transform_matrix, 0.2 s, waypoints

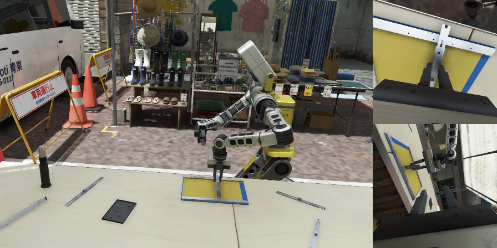R 387 211 911, -12 99 0, 1 0 100, 40. L 301 448 801, 0 0 -100, -100 -4 0, 18. Base. Camera 381 1866 1608, 6 -94 -34, -100 -8 5
right matrix: -0.992 0.014 -0.121 0.387 -0.122 -0.002 0.993 0.211 0.014 1.000 0.004 0.911; gripper: 0.040
left matrix: 0.035 -0.999 0.001 0.301 -0.999 -0.035 -0.003 0.448 0.003 -0.001 -1.000 0.801; gripper: 0.018
base: 0.000 0.000 0.000

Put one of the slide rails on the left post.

right matrix: -0.992 0.026 -0.126 0.387 -0.126 -0.001 0.992 0.211 0.026 1.000 0.004 0.911
left matrix: 0.035 -0.999 0.001 0.307 -0.999 -0.035 -0.003 0.445 0.003 -0.001 -1.000 0.795; gripper: 0.009
